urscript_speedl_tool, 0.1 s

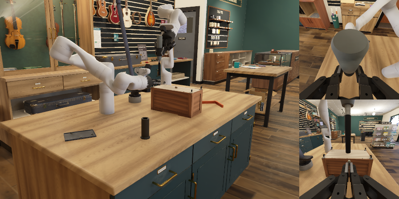R 44 225 1326, 57 11 82, 82 0 -57, 3. L 61 58 1357, -40 66 -64, -85 0 52, 30. Camera 464, 0 24 97, 100 -1 0

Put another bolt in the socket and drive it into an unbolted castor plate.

speedl(in_tool([0.000, 0.000, 0.000, 0.00, 0.00, 0.00]), a=5) # right
rq_move(245) # right
speedl(in_tool([-0.032, -0.006, 0.039, 0.00, 0.00, 0.00]), a=5) # left
rq_move(255) # left
